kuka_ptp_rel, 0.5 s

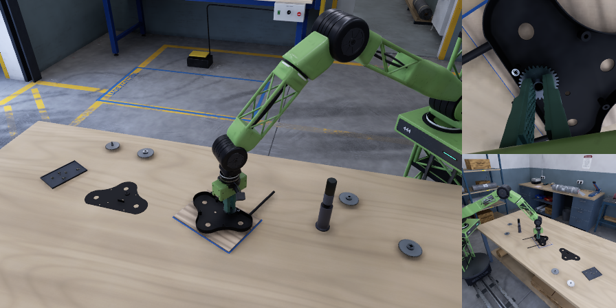R joints 2 58 80 0 42 73, 1009 -35 28, 0 0 -100, 97 25 0, 12. Torso joints 640. Base. Camera 1399 789 923, -35 -73 -59, -90 43 0

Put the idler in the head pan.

PTP_REL {A1 0.02, A2 0.64, A3 0.01, A4 0.00, A5 -0.64, A6 -0.02}
GRIP(0.0)
